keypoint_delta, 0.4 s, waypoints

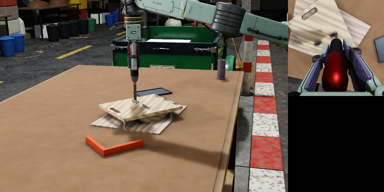R -42 296 1438, 0 100 -1, -4 1 100, 29. Base. Camera 483, -1 28 96, 100 2 0

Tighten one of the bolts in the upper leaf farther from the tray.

R499503500503500514504500485 B500500500
